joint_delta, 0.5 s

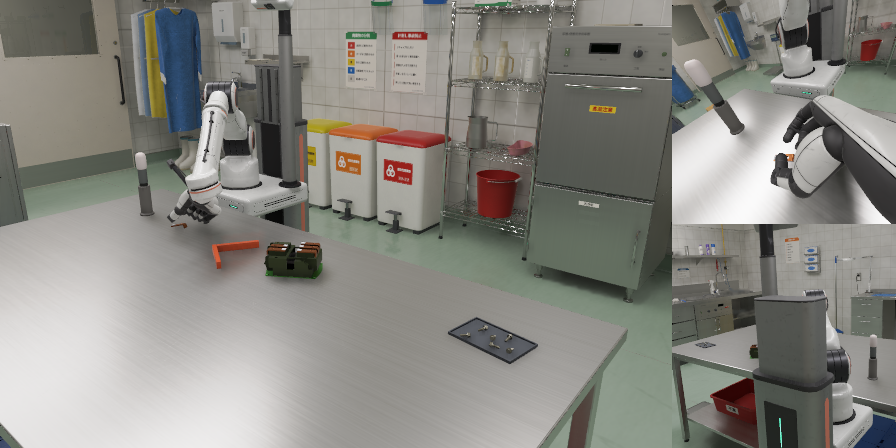R joints -42 50 73 -76 144 165, 489 212 35, 23 -70 -68, -95 -32 0, 11, tips 24 43 155, 25 90 157, 9 61 98, -14 59 86, -31 57 78. Torso joints 367. Base. Camera 1454 1709 598, -71 -62 -33, -65 76 -1

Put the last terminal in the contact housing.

R500500500500500500507t500496499i500504500m500501507r500498507l501498507 B500500500
